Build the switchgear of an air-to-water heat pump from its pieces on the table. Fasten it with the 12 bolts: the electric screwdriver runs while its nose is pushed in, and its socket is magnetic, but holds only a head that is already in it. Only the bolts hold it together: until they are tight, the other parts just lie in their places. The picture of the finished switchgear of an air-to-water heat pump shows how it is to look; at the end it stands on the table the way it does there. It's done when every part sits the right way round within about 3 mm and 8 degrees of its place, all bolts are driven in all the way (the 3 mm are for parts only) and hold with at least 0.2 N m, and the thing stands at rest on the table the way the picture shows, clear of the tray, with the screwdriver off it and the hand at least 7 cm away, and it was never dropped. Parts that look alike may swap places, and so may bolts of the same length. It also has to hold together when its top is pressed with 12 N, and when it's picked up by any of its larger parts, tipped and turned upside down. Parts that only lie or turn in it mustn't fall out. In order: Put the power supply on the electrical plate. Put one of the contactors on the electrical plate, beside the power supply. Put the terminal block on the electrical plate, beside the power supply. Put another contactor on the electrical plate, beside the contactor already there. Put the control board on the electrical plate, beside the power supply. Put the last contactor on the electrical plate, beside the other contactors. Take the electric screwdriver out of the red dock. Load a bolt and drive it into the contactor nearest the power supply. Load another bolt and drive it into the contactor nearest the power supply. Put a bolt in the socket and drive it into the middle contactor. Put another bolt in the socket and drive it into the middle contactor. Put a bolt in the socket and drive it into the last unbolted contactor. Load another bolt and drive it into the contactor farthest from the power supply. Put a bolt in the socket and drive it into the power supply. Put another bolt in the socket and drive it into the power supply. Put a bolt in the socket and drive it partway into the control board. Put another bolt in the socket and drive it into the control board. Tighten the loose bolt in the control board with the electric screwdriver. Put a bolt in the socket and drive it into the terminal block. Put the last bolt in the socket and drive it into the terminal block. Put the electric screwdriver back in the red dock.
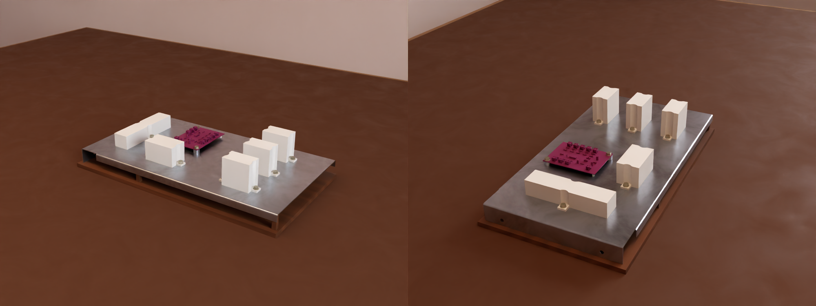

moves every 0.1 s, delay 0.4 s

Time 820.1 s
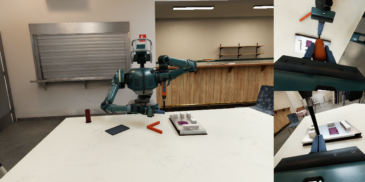C511 R548596531598520504504501400002e434591573 L546553529503600502500498600034e608514569

hold
hold
hold
hold
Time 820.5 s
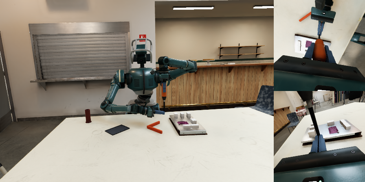C511 R548597530598521504504501400002e433591573 L546555529502600501500499600034e609515569

L500502501
L499498501
L499496500
hold
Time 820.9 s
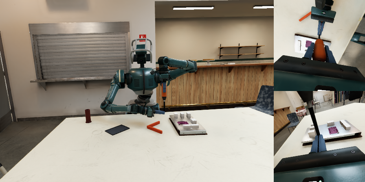C511 R548596531598520504504501400002e433591573 L546555529503600502500498600034e609515569

hold
hold
hold
hold
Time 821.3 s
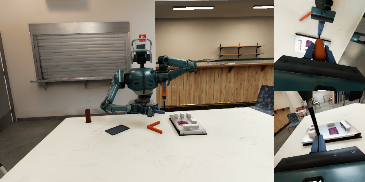C511 R548595531598520504504500400001e433591573 L545553529503600501500499600034e608514569

hold
hold
hold
hold
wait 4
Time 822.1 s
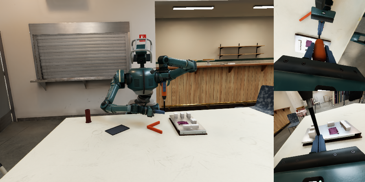C511 R548596531598520504504500400000e433591573 L545553529503600502500498600034e608514569

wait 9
R500500500500500499514
R500500500500500499509
hold
L500499500499500501500
L500499500
hold
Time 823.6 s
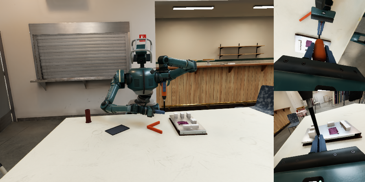C511 R548596531598519504504500400008e434591573 L545553529503600502500498600034e608514569

hold
hold
L499498500
L499493500
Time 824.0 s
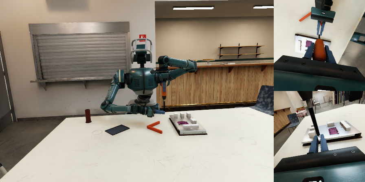C511 R548596531598519504504500400009e434592573 L546553529503600501500499600034e609515569

R499499500 L501487499
R491499500 L509487491
R480498500500500501531 L517491481
R472497501501500505500 L525496471
R467496502503501510500 L531498466
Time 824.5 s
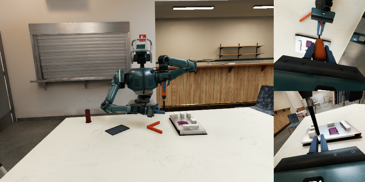C511 R548596531598519504504500400009e434592573 L545552529502600501500499600034e608514569

R460494503505502517500 L535498462e499501499
R453492505507503522500 L536498460
R451491505507503524500 L534498461
R450492505507504525500 L533500462
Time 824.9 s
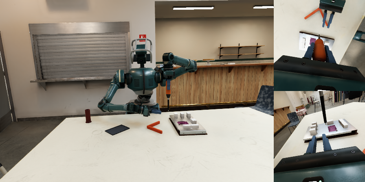C511 R539594531597523504504502400026e428590574 L553549520502600501500499600034e609514569

R449492505507505525500 L532501462
R447491506507506526500 L531501463
R446492507506506525500 L525505470
R445492506505506525500 L519512478
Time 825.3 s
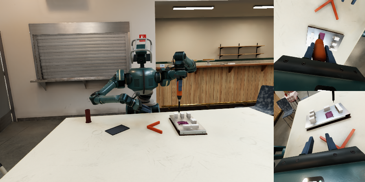C511 R520592532585552503497511401040e412574573 L568549504502600502500498600034e606515568

R445492506505507526500 L512520488
R445490506504507526500 L505524496
R445488507503508526500 L502527502
R444487507502508526500 L500527504
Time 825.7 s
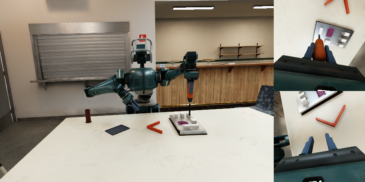C511 R497588535561579502483516403040e402558575 L581551490501600502500498600034e596517562

R448488506502508524500 L500524503
R453490505501507522500 L500518502
R464493504501506517500 L500509501
R474495502500504512500
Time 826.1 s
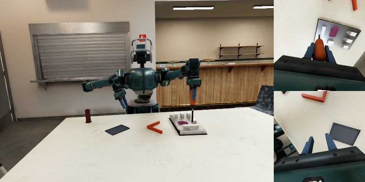C511 R473584537528596500466510406040e396548578 L583562489502600501500499600034e598522562

R486497501
R495499501500500503500
hold
R501500500
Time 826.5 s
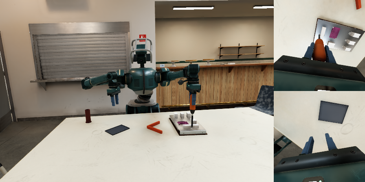C511 R455580539501600500455500411040e394543581 L583568489502600501500499600034e602526562

hold
hold
hold
hold
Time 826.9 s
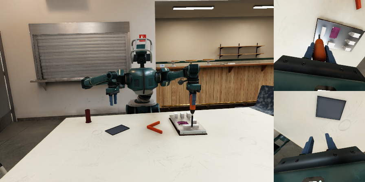C511 R453580539497600499455498411040e394542581 L583568489502600501500499600034e602526562

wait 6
L499500502
L498502503
L499502503
L500501501
L500500499
L500500498
L501500500
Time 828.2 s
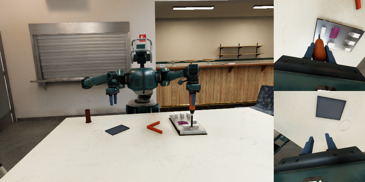C511 R453580539497600500455498411040e394542581 L583569490502600501500499600034e603526563

L502501502
L501501503
L499500503
L498500502
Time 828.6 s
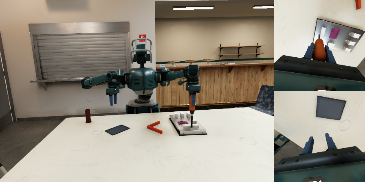C511 R453580539497600500455498411040e394542581 L583569490502600501500499600034e602526563

L497500501
L498499499
L499499498
L500499498500500500500
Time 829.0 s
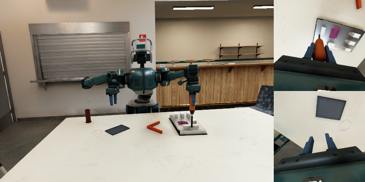C511 R453580539497600500455498411040e394542581 L583569490502600500501500600034e604526563

L502499498
L502499500
L501500501
L500501501
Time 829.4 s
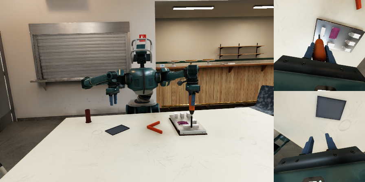C511 R453580539497600500455498411040e394542581 L582570490502600501500499600034e603526563

L500501501
hold
L500500500
hold
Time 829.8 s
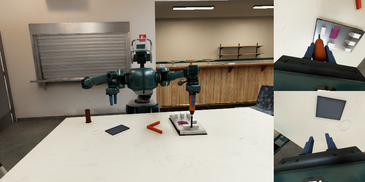C511 R453580539497600500455498411040e394542581 L583570490502600501500499600034e603526563

hold
L500499500e500508499
Re500497501
Le500503500
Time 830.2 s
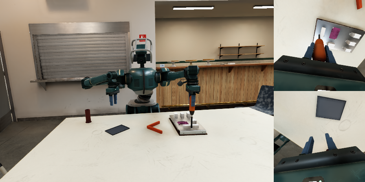C511 R453580539497600500455498411040e394542581 L583571490502600501500499600034e604527563

Re500498500
hold
hold
hold
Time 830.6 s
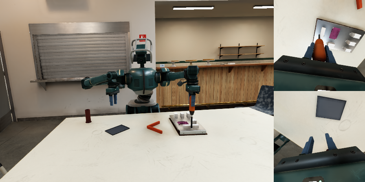C511 R453580539497600500455498411040e394542581 L582571490502600501500499600034e604528563

L500500500
L500502500
L500505500
L500508500
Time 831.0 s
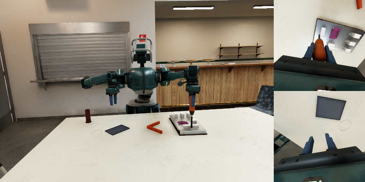C511 R453580539497600500455498411040e394541581 L583571490502600501500499600034e604528563

L500509500
hold
hold
hold
hold
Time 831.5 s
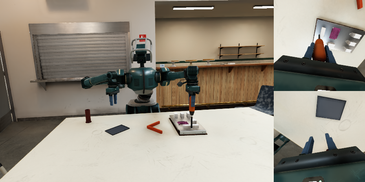C511 R453580539497600499455498411040e394541581 L582571490502600500500500600034e604529563

hold
hold
hold
hold
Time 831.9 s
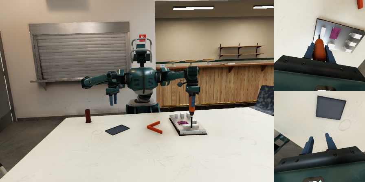C511 R453580539497600499455498411040e394541581 L582572490502600500500500600034e604529563

hold
hold
hold
hold
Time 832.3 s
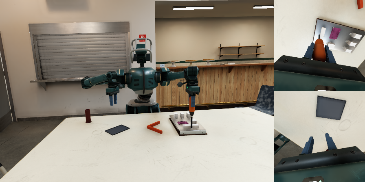C511 R453580539497600499455498411040e394541581 L582572490502600500500500600034e604529563

hold
hold
hold
hold
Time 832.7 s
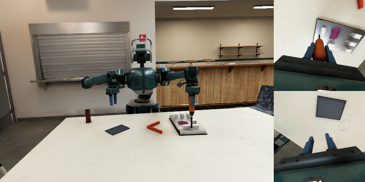C511 R453580539497600499455498411040e394541581 L582572490503600500500500600034e604529563

hold
hold
hold
hold
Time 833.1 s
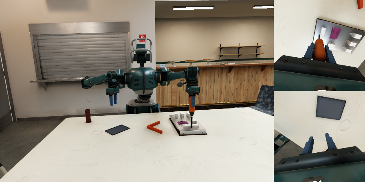C511 R453580539497600499455498411040e394541581 L582572490502600500500500600034e604529563

hold
hold
hold
hold
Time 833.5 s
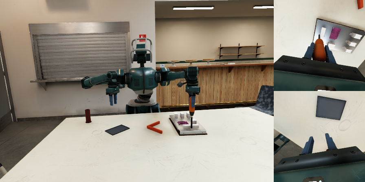C511 R453580539497600499455498411040e394541581 L583572490502600500500500600034e604529563

hold
hold
hold
hold
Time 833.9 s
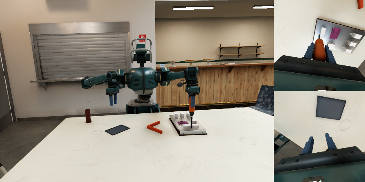C511 R453580539497600499455498411040e394541581 L582572490503600500500500600034e604529563

hold
hold
hold
hold
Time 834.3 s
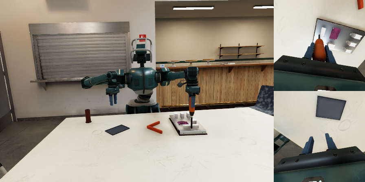C511 R453580539497600499455498411040e394541581 L583572490502600500499500600034e604529563

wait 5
L500503499
L500500499
L500497500
L500498500
hold
hold
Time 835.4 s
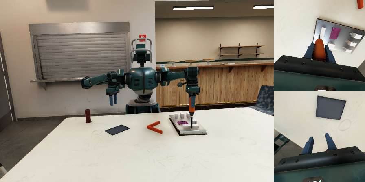C511 R453580539497600499455498411040e394541581 L582572490502600501500499600034e604529563

hold
hold
hold
hold
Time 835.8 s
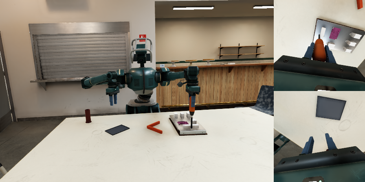C511 R453580539497600500455498411040e394541581 L583572490502600501500499600034e604529563

hold
hold
R500500500
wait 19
R496500499500504499500 L500497500
R490499497500508499500 L500494500
R483497494500515500500 L500489500
R476495492500521500500 L500482500
R472495491500524500500 L498475500
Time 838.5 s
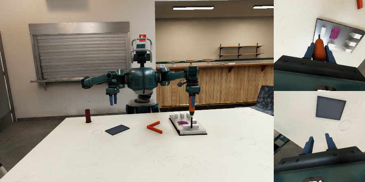C511 R453580539497600500454498411040e394541581 L582572490502600501500499600034e604529563

R472496491500525500500 L496469501
R478497493500520500500 L485470508
R484497496500514500500 L472478518
R491498498500508500500 L463487524
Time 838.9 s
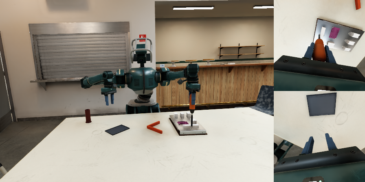C511 R445578536498600500434499425040e391541584 L583567490502600501500499600034e603527563

L461491526
L460493527
L461494527
L461494527
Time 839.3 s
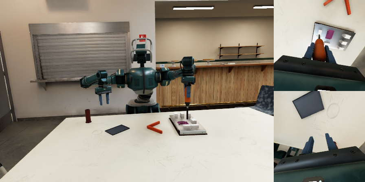C511 R437577533499600501417499445040e389541588 L574556495503600500501500600034e602522563

L459495528
L459494528e489492499
Re500499499 L459493526e486485500
L459492526
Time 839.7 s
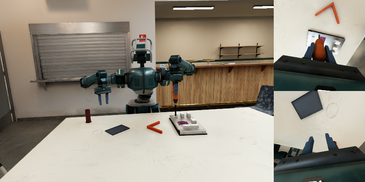C511 R436577533499600501416499446040e389541588 L558554506503600500500500600034e603520564

L459492526
L460494526
L460493526
L460492526e476489498
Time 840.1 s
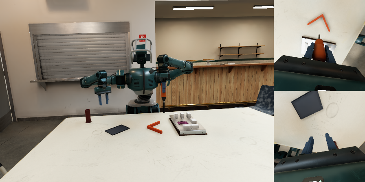C511 R436577533498600501416499446040e389541588 L540551517503600501500499600034e599517564

L459493526
L459494525
L459495526
L458493527
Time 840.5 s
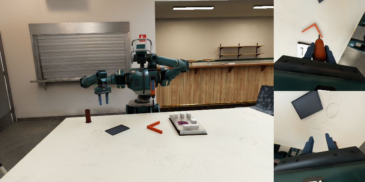C511 R436577533498600501416499446040e389540588 L523549528503600501500499600034e590513562

L458492527
L460493526
L462494524
L469495520
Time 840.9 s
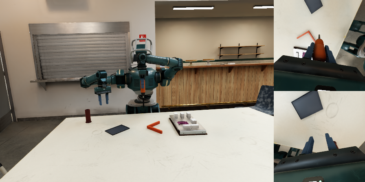C511 R436577533498600501416499446040e389540588 L505547539503600501500499600034e578509561

L477497515
L487498508
L495498504
hold
